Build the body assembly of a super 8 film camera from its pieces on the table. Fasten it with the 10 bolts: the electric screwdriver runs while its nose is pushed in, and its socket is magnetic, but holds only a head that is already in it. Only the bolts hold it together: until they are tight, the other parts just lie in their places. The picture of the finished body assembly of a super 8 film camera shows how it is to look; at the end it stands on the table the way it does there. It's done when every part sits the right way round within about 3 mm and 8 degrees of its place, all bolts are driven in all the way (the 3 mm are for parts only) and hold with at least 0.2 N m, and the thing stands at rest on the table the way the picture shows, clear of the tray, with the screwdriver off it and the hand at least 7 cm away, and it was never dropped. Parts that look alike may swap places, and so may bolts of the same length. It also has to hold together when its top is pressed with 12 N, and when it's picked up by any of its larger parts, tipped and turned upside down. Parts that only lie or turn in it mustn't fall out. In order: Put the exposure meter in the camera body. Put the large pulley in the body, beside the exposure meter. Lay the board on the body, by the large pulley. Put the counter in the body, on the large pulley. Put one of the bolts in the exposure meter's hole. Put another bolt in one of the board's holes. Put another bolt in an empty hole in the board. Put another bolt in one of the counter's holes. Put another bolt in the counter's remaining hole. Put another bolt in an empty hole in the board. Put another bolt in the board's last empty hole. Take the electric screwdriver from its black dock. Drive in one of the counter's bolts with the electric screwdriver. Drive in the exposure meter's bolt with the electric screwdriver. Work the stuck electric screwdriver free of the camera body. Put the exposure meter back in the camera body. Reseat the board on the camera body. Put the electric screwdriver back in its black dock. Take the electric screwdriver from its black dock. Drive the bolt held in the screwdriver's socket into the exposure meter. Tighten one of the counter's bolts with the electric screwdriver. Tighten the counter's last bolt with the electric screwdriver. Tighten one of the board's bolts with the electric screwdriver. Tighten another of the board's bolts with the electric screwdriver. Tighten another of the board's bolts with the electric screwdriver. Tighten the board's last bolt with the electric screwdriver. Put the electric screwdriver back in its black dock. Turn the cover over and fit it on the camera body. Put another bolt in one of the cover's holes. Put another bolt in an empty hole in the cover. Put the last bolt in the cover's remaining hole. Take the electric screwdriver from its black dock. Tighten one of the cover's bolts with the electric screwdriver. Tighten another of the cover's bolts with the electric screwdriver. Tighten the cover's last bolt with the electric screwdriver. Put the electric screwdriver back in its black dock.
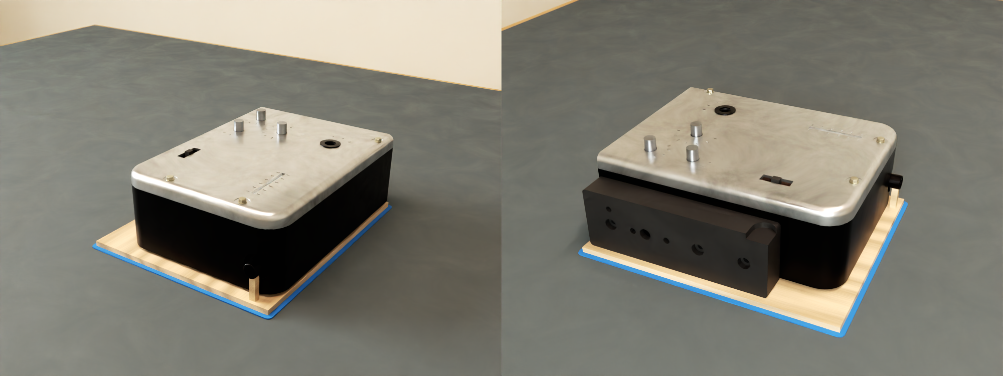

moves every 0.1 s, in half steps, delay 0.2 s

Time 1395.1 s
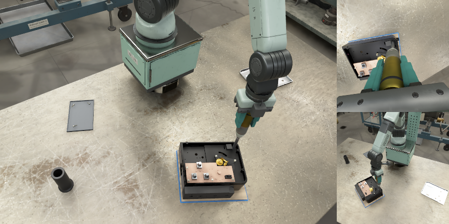C553 R570655357505600496600495507034e544541415

hold
hold
hold
hold
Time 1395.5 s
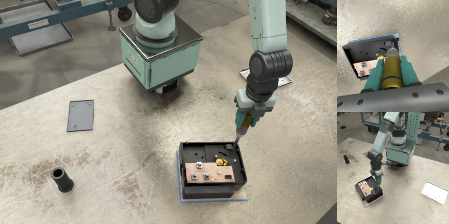C553 R570655357505600496600495507033e544541414

hold
hold
hold
hold
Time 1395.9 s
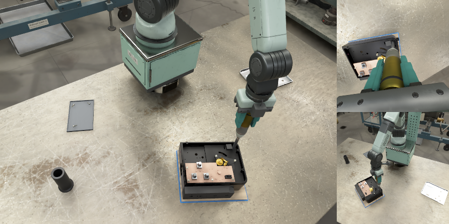C553 R570655357505600496600495507034e544541415

hold
hold
hold
hold
